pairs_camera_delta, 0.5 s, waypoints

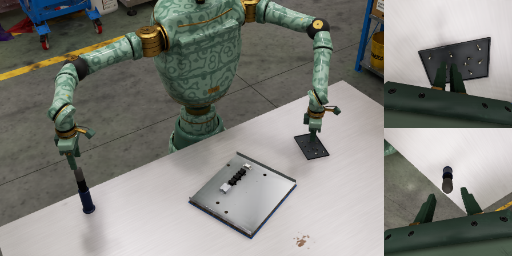R -403 111 1648, 6 77 64, 0 64 -77, 52. L 508 38 2007, 6 77 64, -19 64 -75, 9. Base. Camera 1380, -5 -77 -64

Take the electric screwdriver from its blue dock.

R: position x=+4 y=+80 z=+69 rotation rx=+0.6 ry=-0.1 rz=-0.4 | L: grip=+1 | base forward=+0 left=+0 turn_left=+0.0
